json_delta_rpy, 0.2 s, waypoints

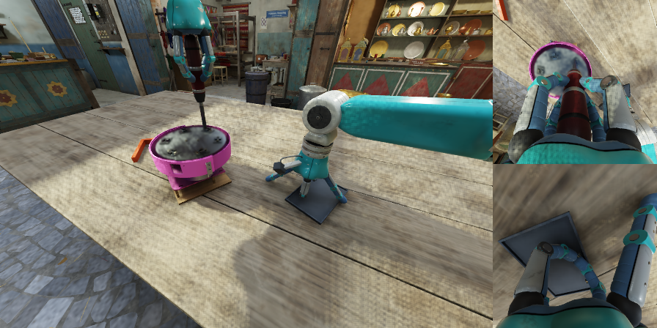R 484 -100 2, 1 0 -100, 96 -28 1, 0, tips 0 -5 111, 96 0 109, 0 7 111, -94 0 111. L 569 177 259, 0 0 -100, 96 -30 0, 23, tips 0 19 122, 19 0 122, 0 -18 122, -16 0 122. Base. Head 7 37. Camera 162 11 321, 80 10 -60, 13 -99 0

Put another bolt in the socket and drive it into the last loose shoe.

{"right": {"position": {"x": -1.4, "y": 0.8, "z": 4.0}, "rotation": {"roll": 0.1, "pitch": 0.4, "yaw": 0.1}, "thumb": {"thumb_x": 0.0, "thumb_y": 2.1, "thumb_z": -2.2}, "index": {"index_x": -3.0, "index_y": 0.0, "index_z": 3.0}, "middle": {"middle_x": 0.0, "middle_y": -4.8, "middle_z": -4.2}, "ring": {"ring_x": 1.0, "ring_y": 0.0, "ring_z": 1.0}}, "left": {"position": {"x": 0.1, "y": 1.0, "z": -6.4}, "rotation": {"roll": 0.1, "pitch": 0.5, "yaw": 0.1}, "grip": 0.06, "thumb": {"thumb_x": 1.0, "thumb_y": -24.1, "thumb_z": -15.1}, "index": {"index_x": -35.0, "index_y": 2.0, "index_z": -24.0}, "middle": {"middle_x": 5.0, "middle_y": 32.0, "middle_z": -23.0}, "ring": {"ring_x": 32.0, "ring_y": 2.0, "ring_z": -23.0}}, "base": {"forward": -0.1, "left": 0.0, "turn_left": 0.0}, "head": {"pan": -0.1, "tilt": 0.0}}
